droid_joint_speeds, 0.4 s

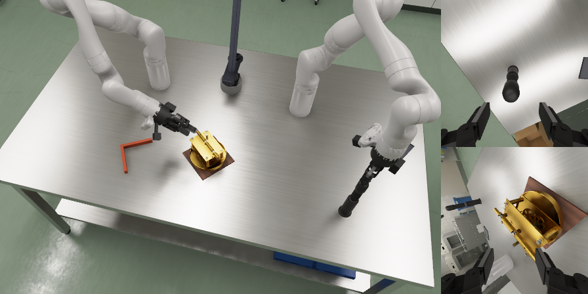R joints -27 43 -40 124 -59 33 37, 397 -74 151, -4 81 -59, -24 -58 -78, 60. L joints -33 28 -10 76 5 76 144, 504 561 273, 0 0 -100, -87 50 0, 70. Camera 1139 258 1235, -54 -15 -83, -25 97 -1

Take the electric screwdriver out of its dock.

[0.00, 0.00, 0.00, 0.00, 0.00, 0.00, 0.00, 0.29, 0.01, 0.03, 0.00, 0.07, 0.01, -0.11, -0.02, 0.34]
